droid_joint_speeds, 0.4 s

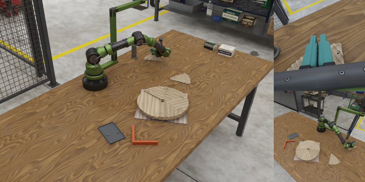R joints -55 69 22 65 33 78 33, 26 584 53, -86 37 -34, 40 92 0, 6. Camera 1272 -1065 1079, -53 63 -57, 76 65 2

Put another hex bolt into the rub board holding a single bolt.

[-0.04, 0.36, 0.15, -0.63, -0.33, 0.14, 0.24, 0.96]
